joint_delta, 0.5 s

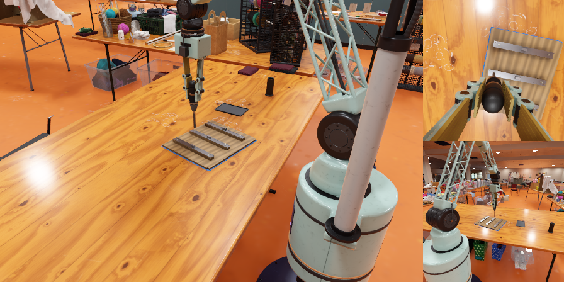R joints 16 23 115 0 42 85, 650 -180 199, 0 0 -100, -98 19 0, 35. Torso joints 5. Base. Camera -7 943 728, 39 -77 -50, -89 -46 1

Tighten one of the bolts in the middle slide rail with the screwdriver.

R500504504498492501465
